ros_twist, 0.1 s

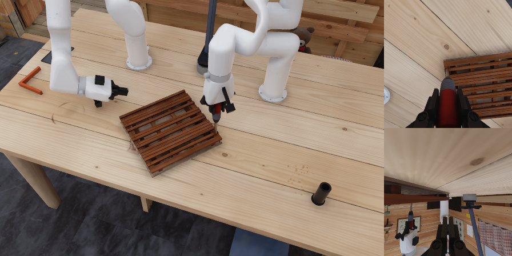R 340 -272 87, -45 81 -37, -88 -48 1, 2. L 395 157 199, 2 1 -100, 65 -76 0, 32. Camera 1209 348 1122, -59 -21 -78, -32 95 -1

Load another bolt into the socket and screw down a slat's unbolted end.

right_twist: {linear: {x: -0.007, y: 0.014, z: -0.001}, angular: {x: 0.00, y: 0.00, z: 0.00}}
right_gripper: {position: 0.000}
left_twist: {linear: {x: -0.001, y: -0.005, z: -0.011}, angular: {x: 0.00, y: 0.00, z: 0.00}}
left_gripper: {position: 0.000}
